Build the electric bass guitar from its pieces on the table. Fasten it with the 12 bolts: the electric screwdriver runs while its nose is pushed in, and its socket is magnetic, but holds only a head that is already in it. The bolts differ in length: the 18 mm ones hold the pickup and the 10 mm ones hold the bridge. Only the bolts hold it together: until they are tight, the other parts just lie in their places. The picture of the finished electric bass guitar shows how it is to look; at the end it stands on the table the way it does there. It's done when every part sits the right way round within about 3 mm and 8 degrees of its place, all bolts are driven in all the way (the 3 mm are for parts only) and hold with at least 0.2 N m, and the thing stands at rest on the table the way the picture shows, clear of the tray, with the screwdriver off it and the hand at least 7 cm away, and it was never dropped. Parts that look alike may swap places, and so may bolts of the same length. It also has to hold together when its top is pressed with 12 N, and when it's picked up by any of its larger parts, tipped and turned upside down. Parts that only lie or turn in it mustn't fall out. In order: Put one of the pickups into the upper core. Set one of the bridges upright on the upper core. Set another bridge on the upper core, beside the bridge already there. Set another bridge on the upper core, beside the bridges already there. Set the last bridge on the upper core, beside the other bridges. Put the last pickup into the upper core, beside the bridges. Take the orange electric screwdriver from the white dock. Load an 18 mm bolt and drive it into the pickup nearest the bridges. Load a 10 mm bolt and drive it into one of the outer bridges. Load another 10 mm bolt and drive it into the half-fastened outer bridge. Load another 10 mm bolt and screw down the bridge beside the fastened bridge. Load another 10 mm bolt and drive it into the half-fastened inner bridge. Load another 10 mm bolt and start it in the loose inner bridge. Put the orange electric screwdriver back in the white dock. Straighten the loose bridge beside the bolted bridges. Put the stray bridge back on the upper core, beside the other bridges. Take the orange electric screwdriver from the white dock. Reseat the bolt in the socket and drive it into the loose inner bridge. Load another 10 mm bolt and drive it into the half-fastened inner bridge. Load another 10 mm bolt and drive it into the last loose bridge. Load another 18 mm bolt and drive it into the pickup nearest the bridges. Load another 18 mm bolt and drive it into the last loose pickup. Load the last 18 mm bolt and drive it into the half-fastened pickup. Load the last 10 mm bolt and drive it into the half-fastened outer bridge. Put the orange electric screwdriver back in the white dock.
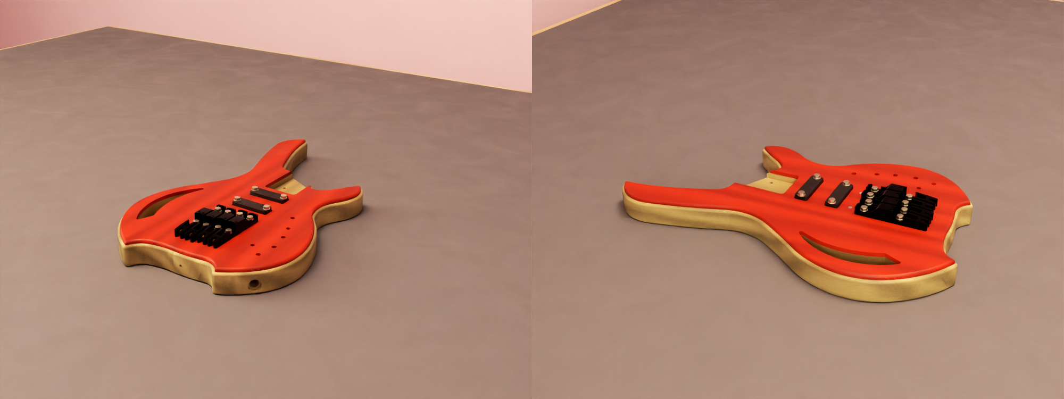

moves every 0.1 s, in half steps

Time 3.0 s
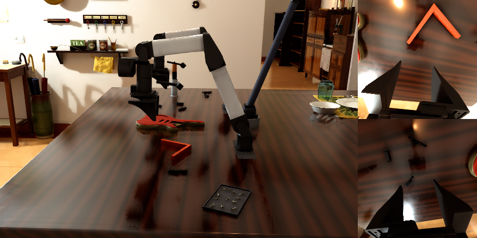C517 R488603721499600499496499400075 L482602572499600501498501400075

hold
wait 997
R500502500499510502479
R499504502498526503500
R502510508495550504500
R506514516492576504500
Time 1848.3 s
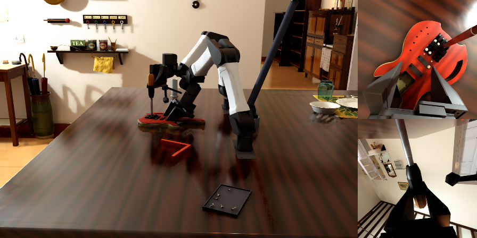C517 R469588651457499410590504457027 L489627643454588488475500597072

hold
hold
hold
hold
hold
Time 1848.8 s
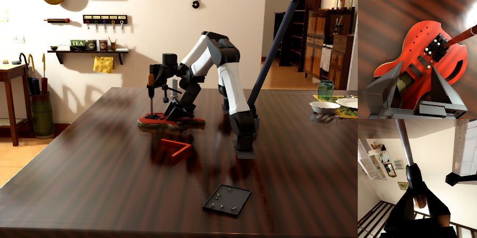C517 R469588651457499410590504457027 L489627643454588488475500597072

hold
hold
hold
hold
hold
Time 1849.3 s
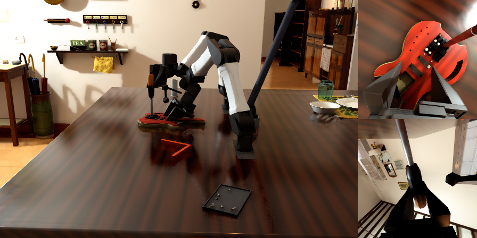C517 R469588651457499410590504457027 L489627643454588488475500597072

R519432486497482547500 L540556491
R520432485 L543560491503496468500
R520430485496482548500 L549564485501496464500
R521430483497482549500 L554566482497496462500
R521430483497480549500 L558568479497496459500
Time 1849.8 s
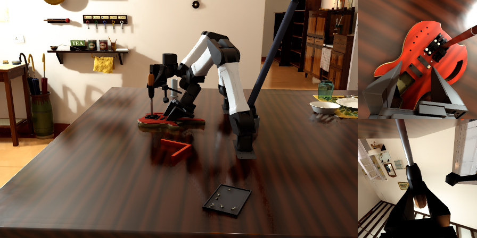C517 R469588651457499410590504457027 L489627643454588488475500597072

R523428482498480552500 L559568478498496457500
R523428482498480552500
R525426481497480554500 L557566481
R525426481498480555500 L555566484500496461500
R525424481 L551562486
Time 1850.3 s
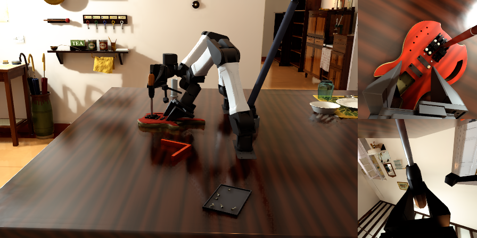C517 R470588651457498410590505457027 L489627643455588487475501597072

R526424479497478557500 L550560488503496463500
R526424479 L546560490
R529424479499476558500 L545558492504496466500
R530422477498476559500 L541558494506496467500
L539556496
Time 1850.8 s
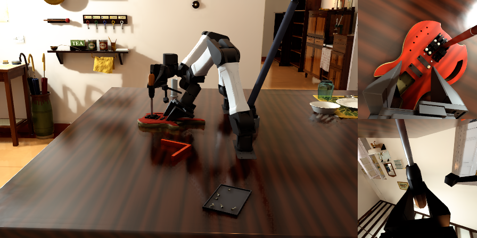C517 R470588650457498410590506457027 L489627643454588488475501597072

R532422476498474562500 L536556498506496470500
R532420476 L534554500
R532420476 L533554498508496471500
R532420476498474562500 L533554498
R533420477 L531554497
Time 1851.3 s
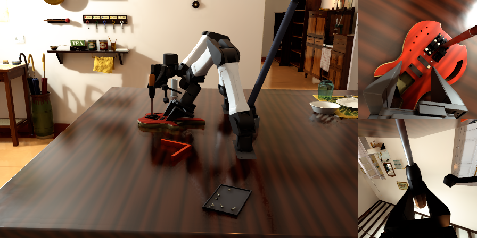C517 R471588650457498410590507457027 L489627644454588488475500597072

hold
hold
R530420477
L533554498507498473500
hold
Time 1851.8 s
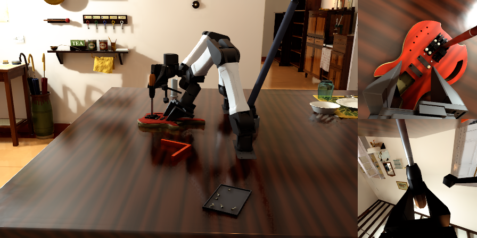C517 R471588650457498410590508457027 L489627643454588488475500597072

hold
hold
hold
hold
hold
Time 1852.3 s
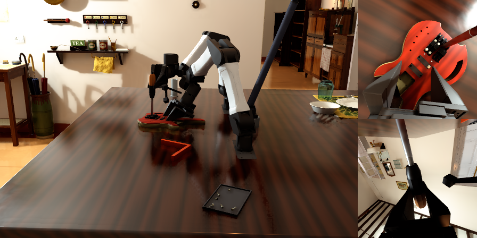C517 R471588650457498410590508457027 L489627643454588488475500597072

hold
hold
hold
hold
hold
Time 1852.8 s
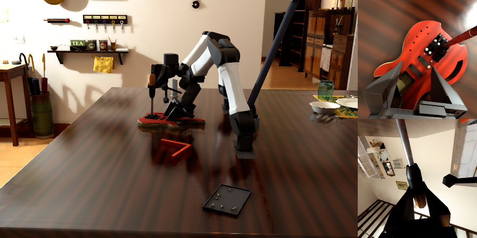C517 R471588650457498409590509458027 L489627643454588488475500597072

hold
hold
hold
hold
hold
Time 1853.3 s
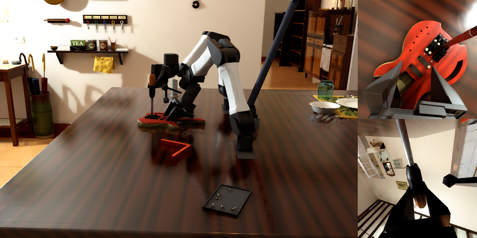C517 R471588650457498410590509457027 L489627643454588488475500597072

hold
hold
hold
hold
hold
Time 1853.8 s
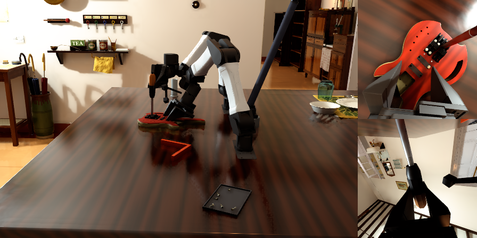C517 R471588650458498409590509458027 L489627643454588488475500597072

hold
hold
hold
hold
hold
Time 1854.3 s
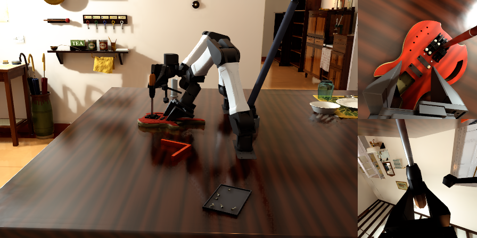C517 R471588650457498410590509457027 L489627643454588488475500597072

hold
hold
hold
hold
hold
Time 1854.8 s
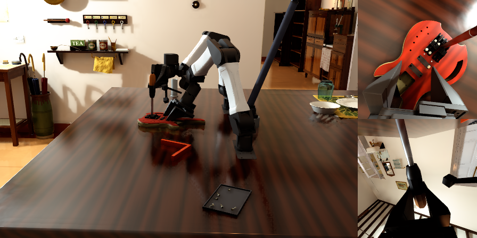C517 R471588650458498409590509458027 L489627643454588488475500597072

hold
hold
hold
hold
hold
